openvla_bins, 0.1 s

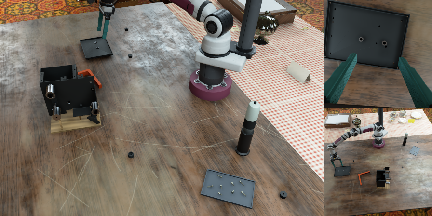R -291 -366 1515, -25 80 55, -41 -60 68, 76. Camera 795, 1 -75 -66

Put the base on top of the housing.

122 133 125 128 131 130 242
